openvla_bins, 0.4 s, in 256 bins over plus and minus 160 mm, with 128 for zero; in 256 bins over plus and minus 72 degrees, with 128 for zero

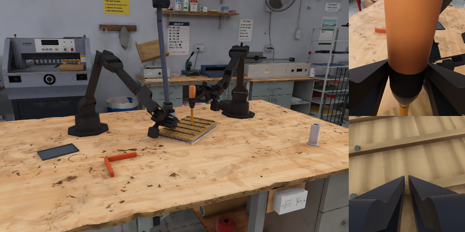R -3 59 1274, 46 48 75, 77 20 -60, 4. L 84 -72 1182, -82 44 -37, -51 -26 82, 30. Camera 1230, 1 -96 -29

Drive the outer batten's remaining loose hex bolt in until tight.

128 125 127 127 128 127 14 128 128 128 128 128 128 76
